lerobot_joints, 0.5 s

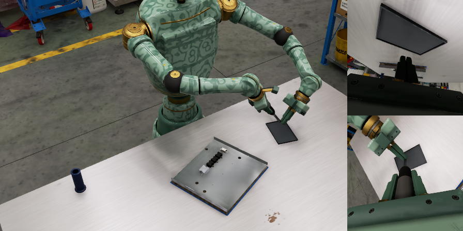R joints 85 2 -86 63 -103 67 -22, 538 137 191, 1 58 -82, 86 -42 -29, 29. L joints 64 44 -75 63 -84 76 -111, 539 238 65, -1 -67 -74, 100 -1 0, 2. Torso joints 327. Base. Camera 1606 -897 1380, -68 36 -64, 51 86 -5
{"right_j1.pos": 84.7, "right_j2.pos": 1.6, "right_j3.pos": -85.6, "right_j4.pos": 63.3, "right_j5.pos": -103.2, "right_j6.pos": 66.9, "right_j7.pos": -21.8, "right_grip.pos": 27, "left_j1.pos": 64.0, "left_j2.pos": 43.9, "left_j3.pos": -74.8, "left_j4.pos": 63.0, "left_j5.pos": -84.1, "left_j6.pos": 76.0, "left_j7.pos": -110.9, "left_grip.pos": 2, "t1.pos": 327.0, "forward.pos": 0.0, "left.pos": 0.0, "turn_left.pos": 0.0}

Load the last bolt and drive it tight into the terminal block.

{"right_j1.pos": 84.5, "right_j2.pos": 1.6, "right_j3.pos": -85.5, "right_j4.pos": 63.3, "right_j5.pos": -103.2, "right_j6.pos": 66.7, "right_j7.pos": -21.8, "right_grip.pos": 0, "left_j1.pos": 64.4, "left_j2.pos": 44.3, "left_j3.pos": -74.6, "left_j4.pos": 64.5, "left_j5.pos": -84.2, "left_j6.pos": 75.9, "left_j7.pos": -109.6, "left_grip.pos": 0, "t1.pos": 327.1, "forward.pos": 0.0, "left.pos": 0.1, "turn_left.pos": 0.0}
